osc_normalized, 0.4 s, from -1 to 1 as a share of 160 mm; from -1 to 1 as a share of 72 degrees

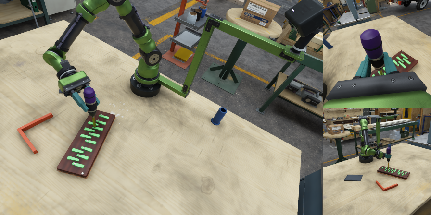R 374 3 933, 14 91 -40, 99 -15 1, 37. Camera 654 378 1460, -62 -24 -74, -53 83 18

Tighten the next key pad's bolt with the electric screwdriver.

[0.000, 0.001, -0.019, 0.000, 0.000, 0.000, 1.00]
